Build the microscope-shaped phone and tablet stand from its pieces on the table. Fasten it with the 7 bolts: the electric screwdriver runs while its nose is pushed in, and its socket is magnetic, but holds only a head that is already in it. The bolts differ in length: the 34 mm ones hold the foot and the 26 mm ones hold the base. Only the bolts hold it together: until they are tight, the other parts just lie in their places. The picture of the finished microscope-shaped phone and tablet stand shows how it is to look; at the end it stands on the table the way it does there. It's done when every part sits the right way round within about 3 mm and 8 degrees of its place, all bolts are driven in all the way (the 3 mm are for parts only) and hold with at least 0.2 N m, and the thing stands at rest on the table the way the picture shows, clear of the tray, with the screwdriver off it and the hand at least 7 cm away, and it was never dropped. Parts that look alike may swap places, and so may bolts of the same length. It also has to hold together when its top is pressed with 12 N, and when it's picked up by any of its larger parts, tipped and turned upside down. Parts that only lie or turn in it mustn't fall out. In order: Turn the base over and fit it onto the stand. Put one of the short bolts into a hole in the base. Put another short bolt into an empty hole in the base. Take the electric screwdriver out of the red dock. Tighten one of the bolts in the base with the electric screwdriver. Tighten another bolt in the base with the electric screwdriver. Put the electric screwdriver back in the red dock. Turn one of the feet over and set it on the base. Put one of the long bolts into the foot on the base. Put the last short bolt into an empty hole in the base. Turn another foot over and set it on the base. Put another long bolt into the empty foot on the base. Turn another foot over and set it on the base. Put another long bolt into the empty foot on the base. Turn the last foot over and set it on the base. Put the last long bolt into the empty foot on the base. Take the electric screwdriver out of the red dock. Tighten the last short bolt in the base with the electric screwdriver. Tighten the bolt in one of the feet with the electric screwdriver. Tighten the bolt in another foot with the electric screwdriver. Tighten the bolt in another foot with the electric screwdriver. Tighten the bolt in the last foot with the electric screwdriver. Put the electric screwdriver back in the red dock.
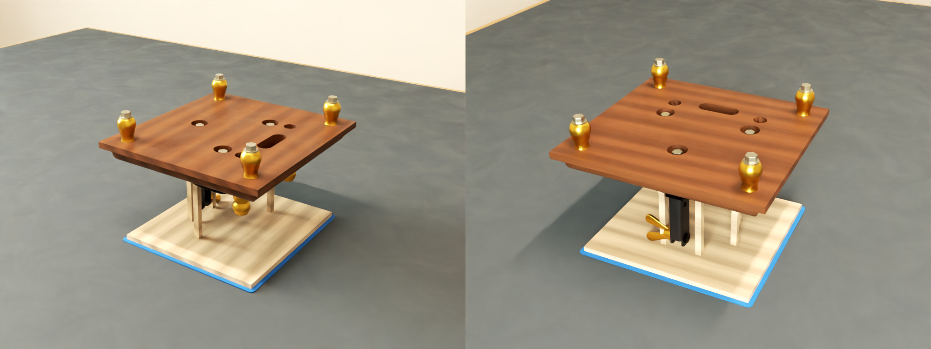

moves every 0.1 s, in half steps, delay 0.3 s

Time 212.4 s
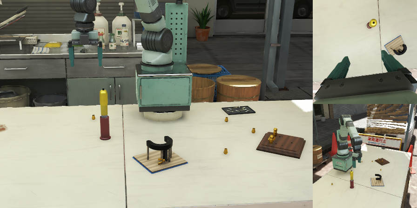C519 R437592615500600500599500511094e480501677

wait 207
R509500500500502500500
R524502502500508500500
R547506506500514500460
R574514511500520500460
R589518513500524500460
R597520510500526500500
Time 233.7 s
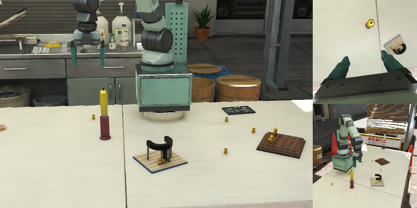C519 R441592615500600500600500507094e481501677

R600524510500524500500
R593526510500520500500
R593530513501520498460
R595532514501520498473
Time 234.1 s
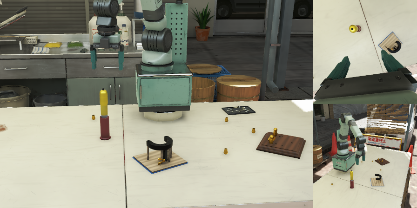C519 R460596617499600500599501490090e489497681

R601534512500520500500
R598532509498518499500
R600532510498518499500
R604534510501518498500
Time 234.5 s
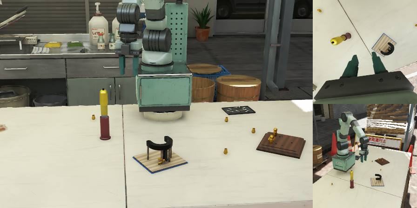C519 R480603620499600500597501475042e496496684

R604534510501518498500
R600534510500518500500
R597536510500518500500
R596540512501518498500
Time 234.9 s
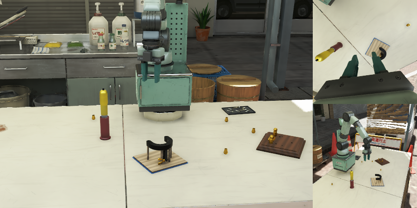C519 R501610622500600500593500463042e501496683

R595540514501516498500
R593538513498516499500
R593536510498516499500
R589534508500516500500
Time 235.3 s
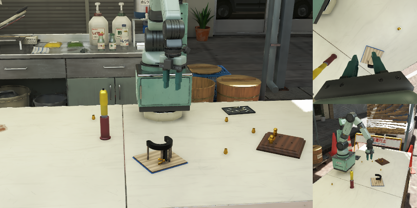C519 R522618625500600500587500451042e508498678

R587534507500516500500
R593536510500516500500
R597538510499516497500
R594538511499516497500
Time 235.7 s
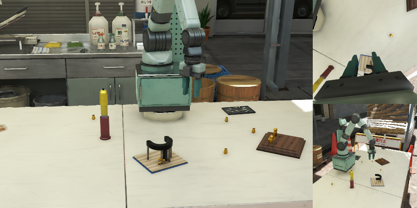C519 R541625627499600500581501441042e518501672

R597538510500518500500
R600538510500518500500
R602540511500518500500
R601538512499518497500
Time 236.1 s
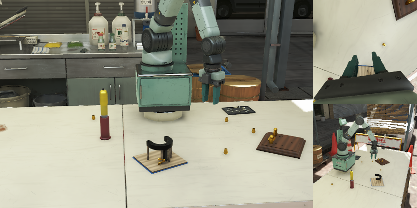C519 R562633629500600500573500432042e531507667

R596536512499518497500e563544498
R601538512500520500500
R601536512500520500500
R602536513498520499500
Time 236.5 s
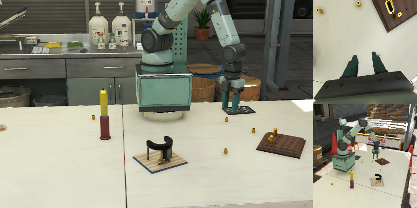C519 R583641632500600500563500422042e547516666

R599532511498520499500
R595528510500522500500
R591524509501522498500
R593524510499524497500
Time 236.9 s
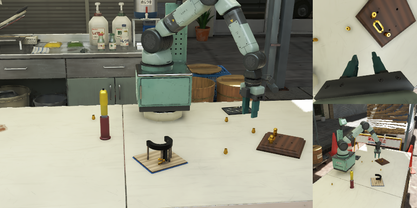C519 R604649634500600500551500414042e562527668

R579520510498522499500
R561512509500518500500
R539506503500512500500
R522504501
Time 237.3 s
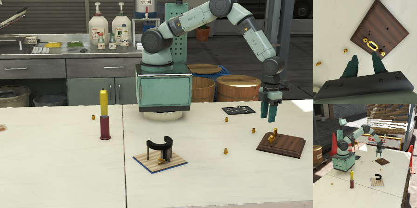C519 R624654637500600500535500406042e574539671

R509502500498502499500
hold
hold
hold
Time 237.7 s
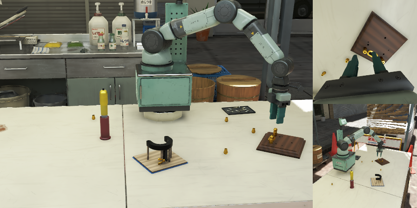C519 R631656638499600500528500404042e579546674

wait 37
R500502500
R500508500
R502516501500502500500
R502528501e502518488
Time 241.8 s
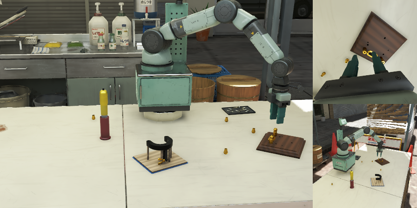C519 R631656638500600499528499404042e579546674

R502538501501502498500
R500544500
R502544501
R500538500
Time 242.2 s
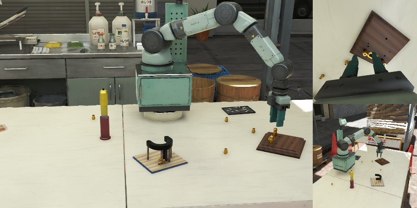C519 R632660638500600499527500404042e580548673

R500530500
R500520500
R500510500
hold
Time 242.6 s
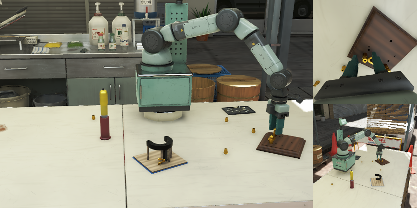C519 R632669638500600500527500404042e581554671

hold
R500500500500500500460
R500500500500500500460
R500500500500500500460
R500500500500500500472
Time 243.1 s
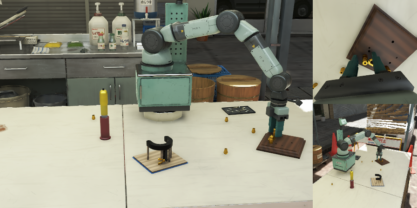C519 R632671638501600500527500404042e582556671

hold
hold
hold
hold
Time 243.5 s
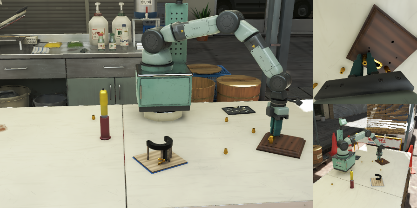C519 R632671638501600500527500404016e582556671

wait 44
R500494500
R500488500
R501474498
R501464498
R504462497
R503472499
R500484500
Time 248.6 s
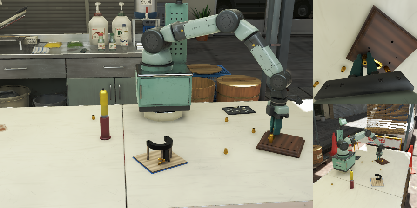C519 R631669638500600501527501404016e581555671

hold
hold
hold
hold
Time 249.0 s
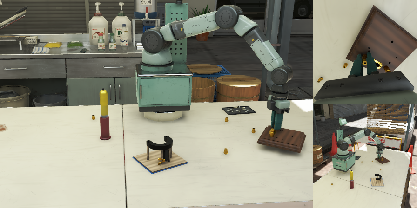C519 R632663638500600501527501404016e580551671

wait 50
R496496495496498500500
R483492490497490498500
R464486482498478499500
R440476471498466499500
R424472464498458499500
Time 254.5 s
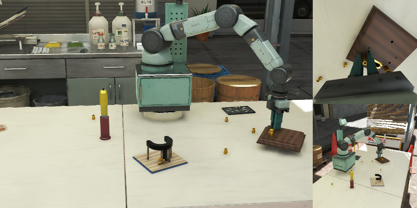C519 R631663637500600500528500404016e580551672

R419474460500458500500
R419476460500460500500
R414472457498460499500
R409470454499460497500
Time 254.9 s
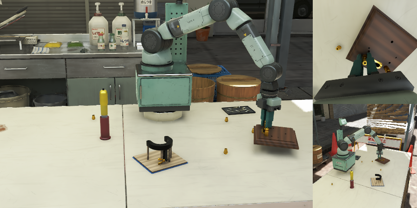C519 R618659631501600500552499415016e573543666

R406474455501462498500
R404478454500462500500
R406478455498464499500
R407478453499464497500
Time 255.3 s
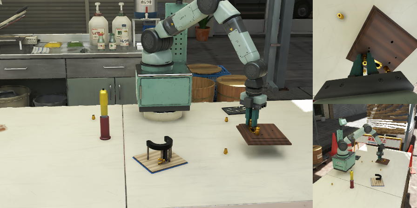C519 R599654622501600500575499433016e560534658

R407480453499464497500
R411482455500466500500
R412482456500468500500
R412482456499468497500e420492471
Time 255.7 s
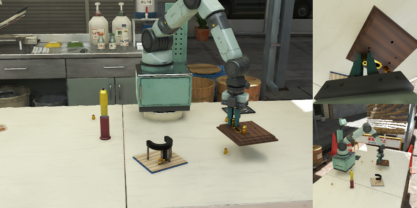C519 R579650612501600501590499456016e545528650

R411482455499468497500
R409482454501466498500
R408484456501466498500
R403486456499466497500
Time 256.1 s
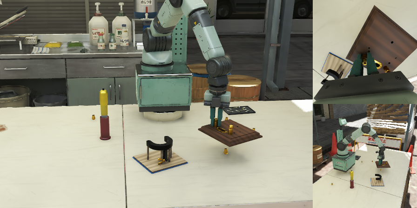C519 R560647603501600501598499480016e530526644

R409490458499464497500
R406492459501462498500
R406494459501462498500
R409496458501460498500
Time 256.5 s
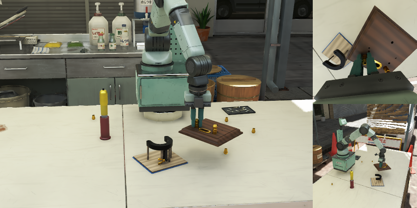C519 R540644593501600502600499505016e514525641

R410500457501460498500
R414504457501458498500
R419506460499458497500
R433508468499462497500
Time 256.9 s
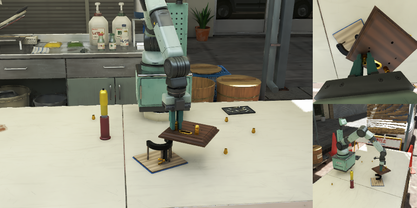C519 R521643584500600503594499534016e499528638

R450508475501470498500
R465506481501478498500
R479504488501486498500
R491500495501494498500
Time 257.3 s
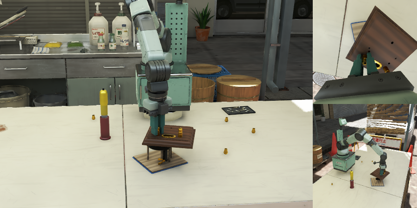C519 R505645576500600502580498560016e487534635

R498498499
R500496500503500499500
hold
hold
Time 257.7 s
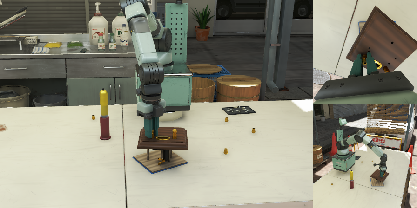C519 R501646574500600503574498567016e483537634

hold
hold
hold
R500498500
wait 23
R500500500503498499500
R500504500503496499500
R500506500
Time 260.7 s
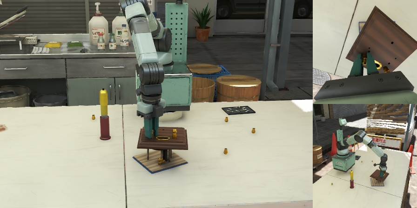C519 R501646574500600503575498567016e483537634

R500506500501496498500
R501506503
R501506503503498499500
R500506500
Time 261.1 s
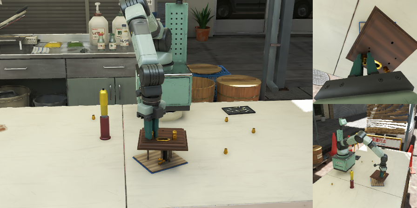C519 R500647574500600504573498568016e483538634

R500504500
R502504501
R502504501
R500504500
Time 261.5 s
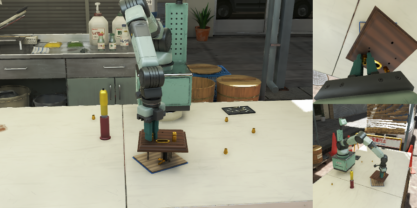C519 R500649574499600504572497569016e483540633

R500498500
hold
hold
hold
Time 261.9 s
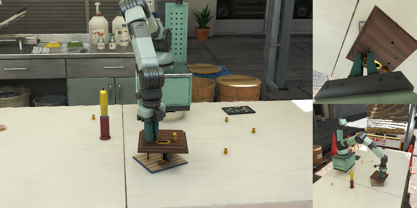C519 R501650574500600505572497569016e483540632

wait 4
R499500502500500500524
hold
R502500501500500500500
hold
R500500500
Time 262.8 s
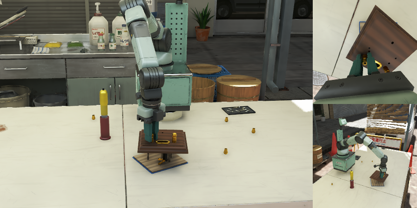C519 R500650574499600504572497569025e483540633

hold
hold
hold
hold
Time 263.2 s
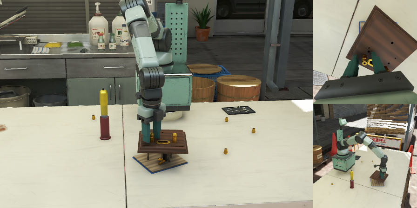C519 R501650574500600504572497569040e483540633

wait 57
R500494500
R500484500
R500470500499500502500
R500454500498502503500
R509442500493504512506
R517436503488508525500
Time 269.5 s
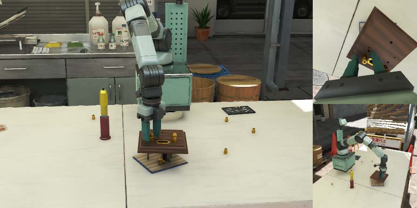C519 R501648574499600504572497569040e483539633

R533444507485514540500
R546458507481518551500
R560474511478520556500
R565492511475520557500
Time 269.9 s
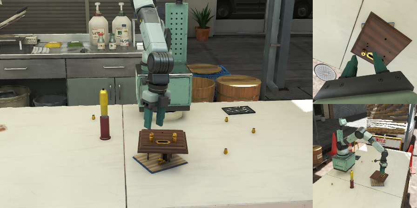C519 R503635575487599498575511566046e490530638

R573508513474518559500
R575520514475518557500e641572494
R578532516475520557500
R573544517475520557500
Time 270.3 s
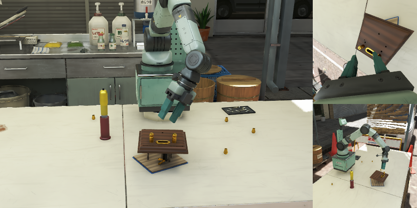C519 R516631577449585487571550550046e519526641

R563552519477520558500
R552558517477520558500
R540560515477520558500
R524554514477518554500
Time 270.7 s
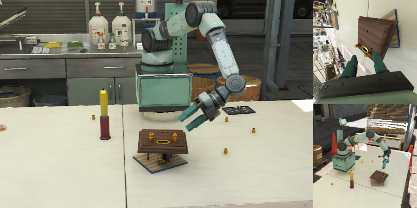C519 R531638580418555484549582529046e547545640

R512546511481514547500
R502536508488512534500
R494524506492508523500
R494516503495504513500
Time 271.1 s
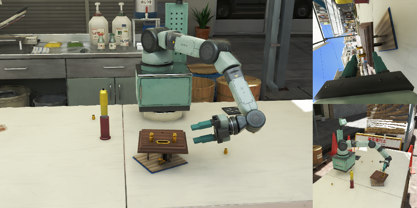C519 R539650583402515491515599508046e563583641

hold
R497502501
hold
hold
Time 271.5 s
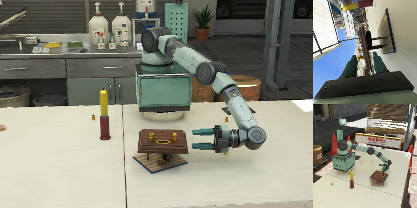C519 R539654584400500495500600502046e560606643

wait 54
R498500499
R491502500
R481502501501500503500
R471502502
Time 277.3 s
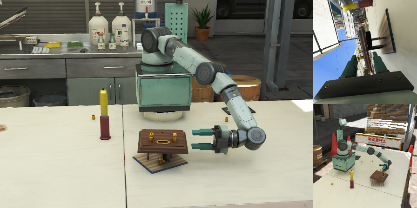C519 R538654584400500495500600502046e560607643

R463502500
R458500497
R460500498
R466500499
